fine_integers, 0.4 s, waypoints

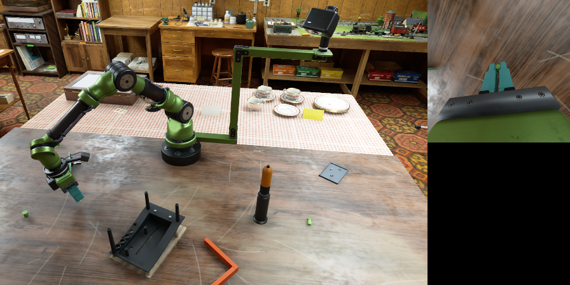R 335 -289 799, -17 17 -97, 71 71 0, 11. Camera 1036 231 1515, -83 -7 -55, -10 99 2
33463,-28945,79911,-11140,-26887,-1407,1059

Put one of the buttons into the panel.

34667,-28649,80073,-15223,-26867,-472,815
